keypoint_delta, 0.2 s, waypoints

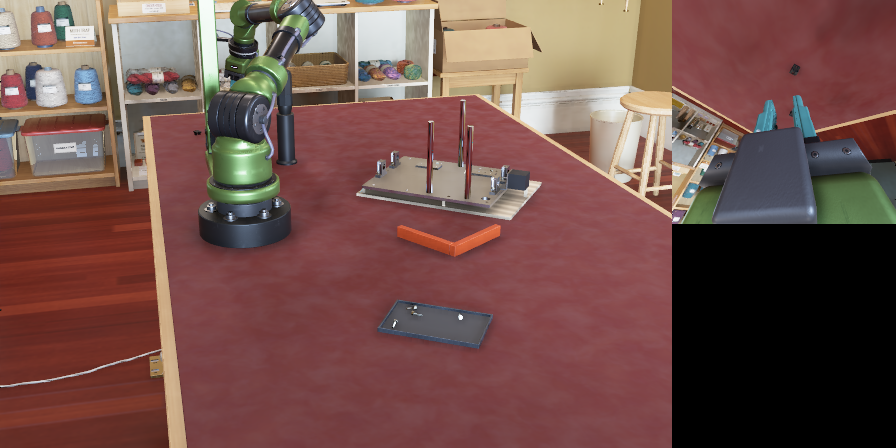R -243 513 2116, -15 95 26, -30 20 -93, 26. Camera 617, 0 37 93, 100 1 0

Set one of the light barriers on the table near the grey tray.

R500514500510505491488498500
